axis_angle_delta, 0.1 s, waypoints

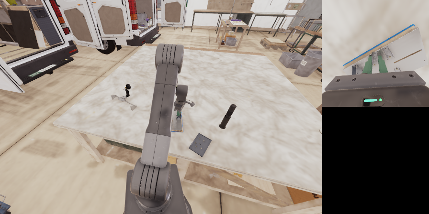R 554 -240 41, 0 0 -100, -81 59 0, 17. Base. Camera -86 -12 736, 73 -10 -68, -13 -99 0

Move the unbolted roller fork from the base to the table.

position: -0.1 0.0 0.0; rotation: -0.90 -0.08 -0.42 0.1; gripper: 0.0
base: 0.0 0.0 0.0
